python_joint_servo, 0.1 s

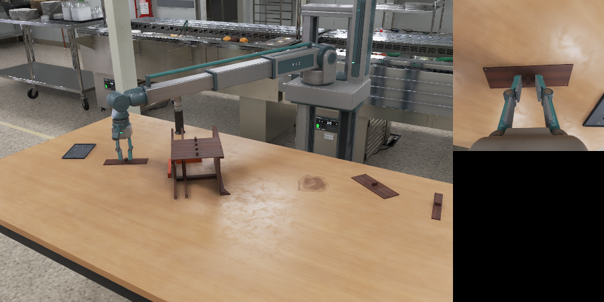R joints 24 88 285 286 1 -88 123, 994 -414 26, 1 0 -100, 55 -83 0, 26. Torso joints 555. Base. Camera 2147 845 763, -76 -51 -40, -55 84 -3
arm.servo_j([0.415, 1.541, 0.285, 0.286, 0.010, -1.538, 2.139])
arm.gripper.move(0.026)
torso.move(0.555)
base.move(0.000, 0.000, 0.000)

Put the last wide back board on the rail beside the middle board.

arm.servo_j([0.415, 1.536, 0.285, 0.286, 0.010, -1.533, 2.140])
